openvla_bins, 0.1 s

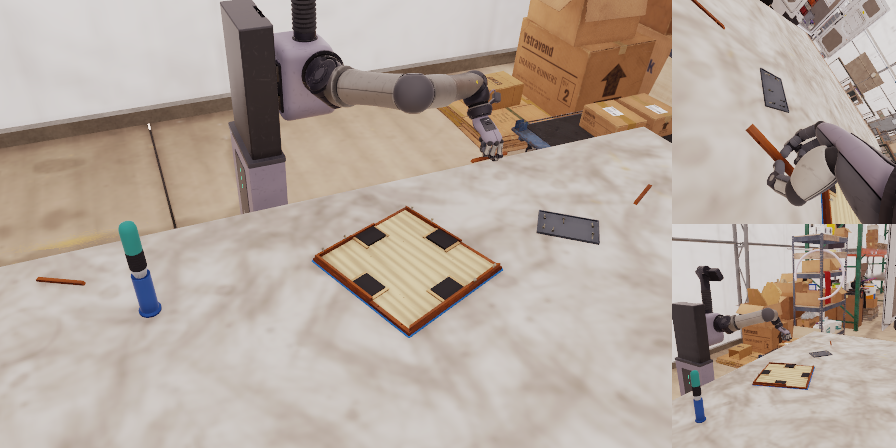R 408 -174 1567, -1 79 62, 41 57 -71, 0, tips 15 30 90, 16 49 91, 5 37 53, -8 36 47. Base. Camera 914, 0 -79 -61

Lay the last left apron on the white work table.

128 128 128 128 128 128 2 128 128 128 128 128 128 128 128 128 128 128 128 153 127 128
